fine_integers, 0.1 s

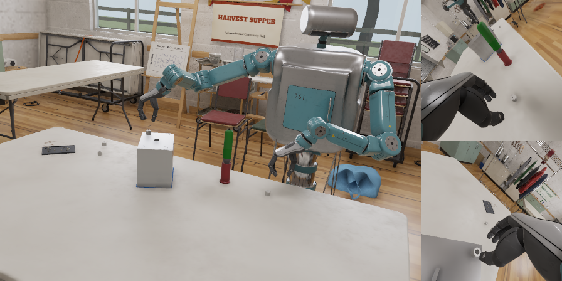R 434 -605 999, 2 -1 -100, 1 -100 1, 33, tips 15 23 125, 21 71 126, 4 71 126. L 388 -17 877, -2 0 -100, -38 93 1, 36, tips 15 -21 124, 21 -72 125, 4 -72 125. Base. Camera 1739 272 1459, -86 -38 -33, -43 90 7
43433,-60549,99931,31361,113,240,3349,1486,2254,12469,2112,7095,12593,365,7111,12551,38805,-1661,87691,5996,-30692,-107,3559,1490,-2144,12436,2065,-7165,12530,416,-7241,12514,0,0,0

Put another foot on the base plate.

43433,-60553,99922,31371,107,245,3357,1495,2264,12470,2109,7102,12591,368,7119,12547,38259,-5041,85656,4528,-31002,25,3556,1533,-2160,12482,2069,-7183,12534,419,-7259,12520,0,-12,0
